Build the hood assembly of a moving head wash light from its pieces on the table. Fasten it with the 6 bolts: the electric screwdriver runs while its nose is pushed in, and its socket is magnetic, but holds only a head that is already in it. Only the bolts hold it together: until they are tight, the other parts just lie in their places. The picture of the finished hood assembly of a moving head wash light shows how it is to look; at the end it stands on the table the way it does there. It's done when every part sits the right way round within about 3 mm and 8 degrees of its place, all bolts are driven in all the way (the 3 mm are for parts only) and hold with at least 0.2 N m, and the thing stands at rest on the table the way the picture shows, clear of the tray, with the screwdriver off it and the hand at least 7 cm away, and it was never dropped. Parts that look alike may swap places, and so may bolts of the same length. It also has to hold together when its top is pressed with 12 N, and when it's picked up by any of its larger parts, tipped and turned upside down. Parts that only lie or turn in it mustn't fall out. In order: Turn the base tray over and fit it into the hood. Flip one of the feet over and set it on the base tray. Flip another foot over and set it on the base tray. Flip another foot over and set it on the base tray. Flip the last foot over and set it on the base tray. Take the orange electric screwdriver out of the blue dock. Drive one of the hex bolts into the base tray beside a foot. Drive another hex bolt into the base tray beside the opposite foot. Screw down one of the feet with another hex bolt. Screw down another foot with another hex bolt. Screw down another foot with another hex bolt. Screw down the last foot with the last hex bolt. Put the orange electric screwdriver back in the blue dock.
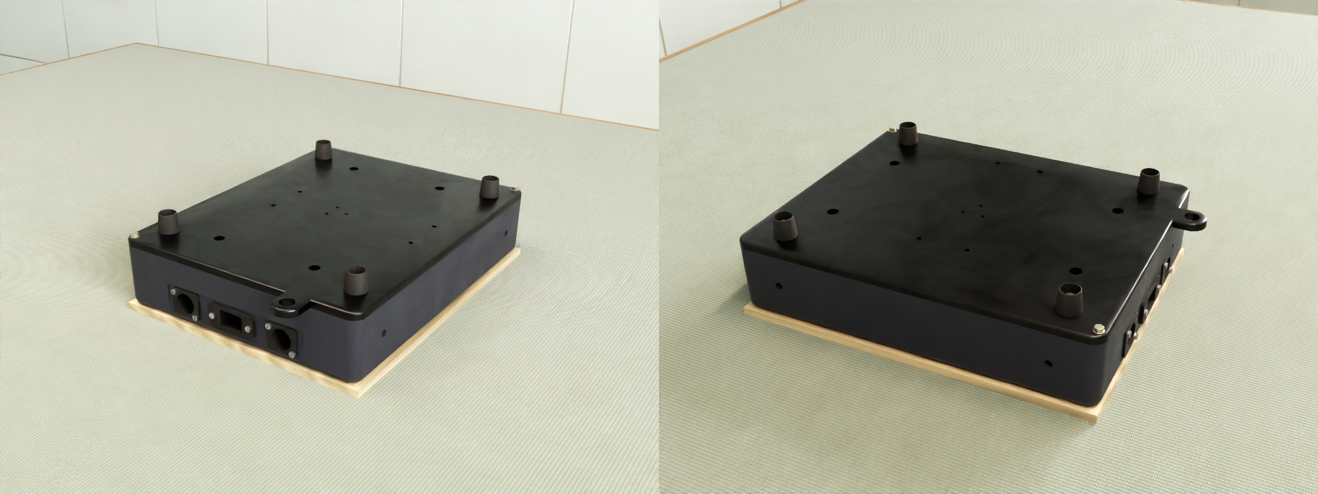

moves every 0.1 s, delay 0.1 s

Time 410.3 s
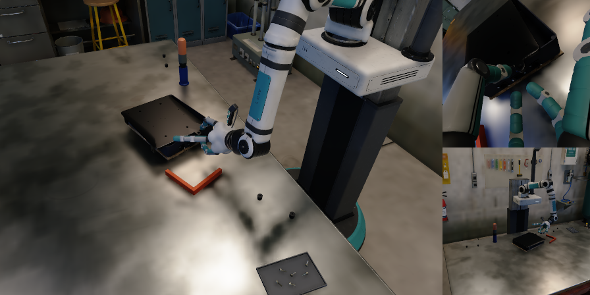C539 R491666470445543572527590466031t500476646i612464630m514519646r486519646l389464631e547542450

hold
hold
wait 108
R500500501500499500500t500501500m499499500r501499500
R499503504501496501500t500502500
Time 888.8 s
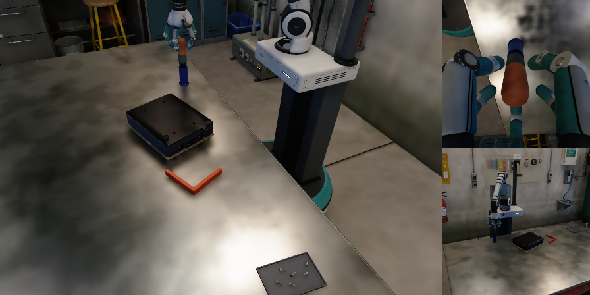C539 R463644594500600500419500559061t500461647i537488647m523531646r477531646l463488646e545523578

R502527500
R502517500
R501508500
hold
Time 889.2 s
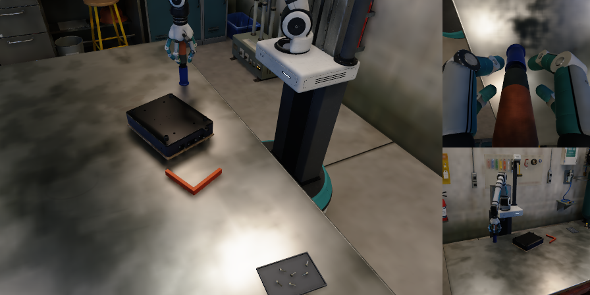C539 R463656594500600500419500559061t500461647i537488647m523531646r477531646l463488646e538527580

hold
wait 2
R501499501t500502500i498500500m499499500r501499500l501500500
Rt500506500i495501500m498497500r503497500l504501500
hold
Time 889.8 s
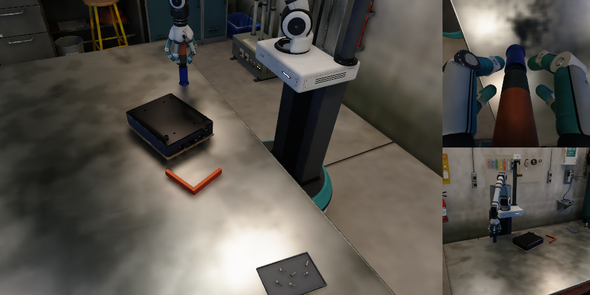C539 R463657594500600500419499559059t500462647i536488647m522531646r478531646l464488646e538527580

Rt500506500i495502500m498497500r503497500l504502500
Rt500506500i495502500m498497500r502496500l504502500
Rt500506500i495502500m498497500r502496500l504502500
Rt500506500i495502500m498497500r502496500l504501500
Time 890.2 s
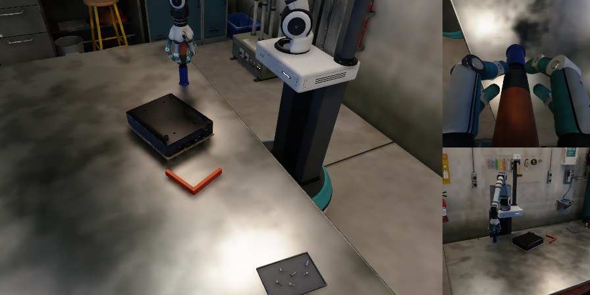C539 R463657594500600500419499559046t500472647i529491647m520527646r481526646l469490646e538527580

Rt500506500i495502500m497497500r503497500l504501500
Rt500506500i495502500m497497500r503497500l504501500
Rt500500499i495502499m498497500r503496500l504501500
Rt500499499i495501500m498496500l504501500
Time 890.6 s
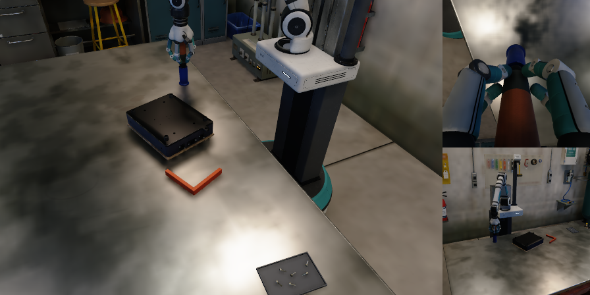C539 R463657594500600500419500559037t500476647i524493647m517524646r484523646l473491646e538527580

Ri495501500m498496500r499500500l504501500
Ri500500499m497497500r499501500l502501500
Ri500500499m497497500l500500499
Ri496501499m499499500r501498500l502501499
Rt500509496i484505493m493490494r509488494l514505493
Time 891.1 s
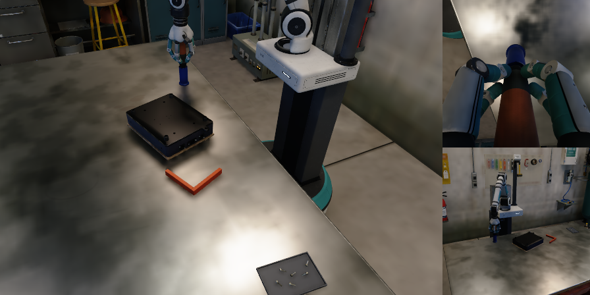C539 R463657594500600500419499559036t500475646i523492647m515520647r483522647l475492647e538527580

Rt500518491i474509485m486480486r516479486l526508486
Rt500522487i468511477m482475479r519474479l532510479
Rm482476481r518475481
R501498500t500520488
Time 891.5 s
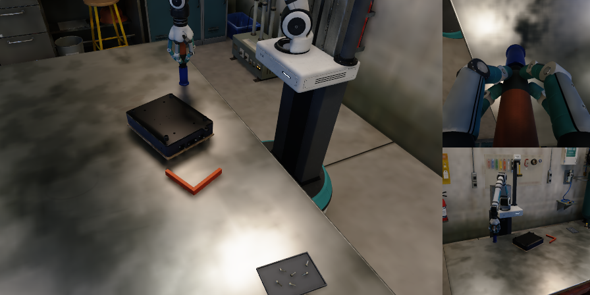C539 R463657594500600500419500559030t500478645i520493646m514518645r486520646l476493646e538527580

R501493500i469510478
R501486500
R501475500
R501465500
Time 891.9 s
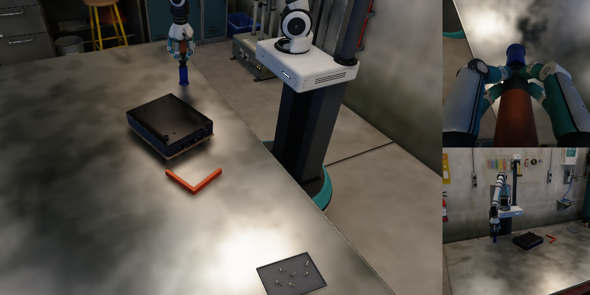C539 R463652594500600500419500559030t500478645i520493646m514518645r486520646l476493646e541525579

R501457500
R501455500i469511478
R501459500
R501466500
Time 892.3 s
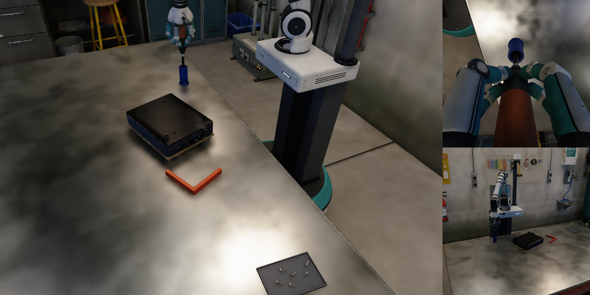C539 R463636594499600500419499559030t500478645i520493646m514518645r486520646l476493646e548522578

R501476501
R501485501m482477482
R501492501
hold
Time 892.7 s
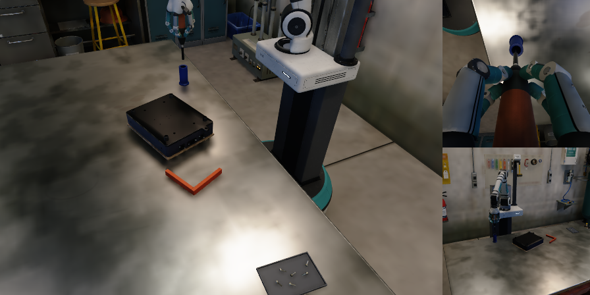C539 R463628594499600500419499559030t500478645i520493646m514518645r486520646l476493646e553521577

hold
Rr517474481
hold
Rl532508479
R501494500
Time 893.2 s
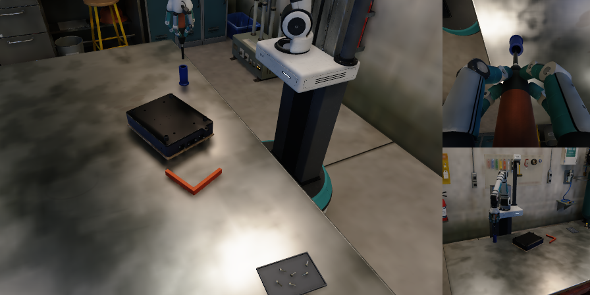C539 R463628594500600500419499559030t500478645i520493646m513518645r485520646l476493646e553521577

R501488500e499490500
R501482500l532509479e499482500
R501477501e498476500
R501473501e499473500
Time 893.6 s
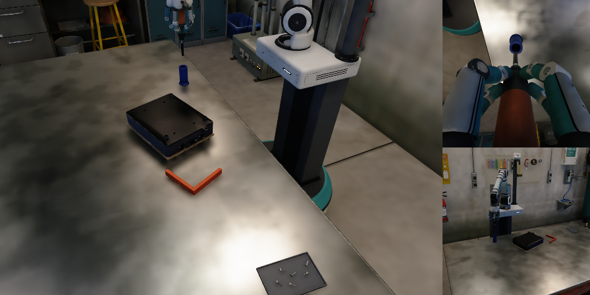C539 R463622594500600500419499559030t500478645i520493646m513519645r485520646l477492646e553517577

R501468500e499469500
R501465500e499464500
R501462500e497459500
R501462501e496454501
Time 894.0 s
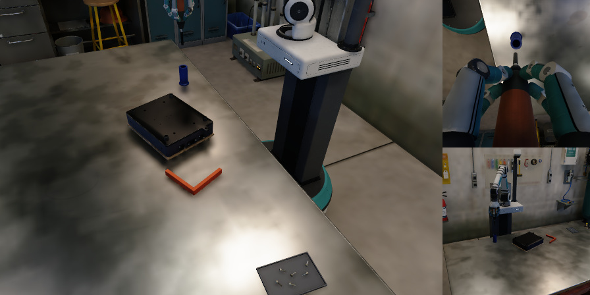C539 R463607594500600500419500559030t500478645i520493646m513519645r485520646l477492646e555504577

R501463500e493449501
R501465500e491446502
R501467500e490444502
R502471501e489444502
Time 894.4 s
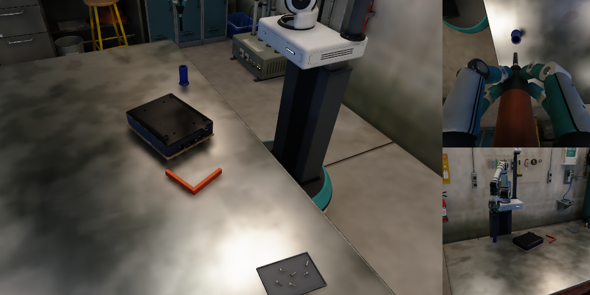C539 R463594594500600500419500559030t500478645i520493646m513519645r485520646l477492646e556496576

R502476501m483477483e488446502
R501481500t500519489e487451502
R501487500e488458502
Rr517475481l532510479e489467502
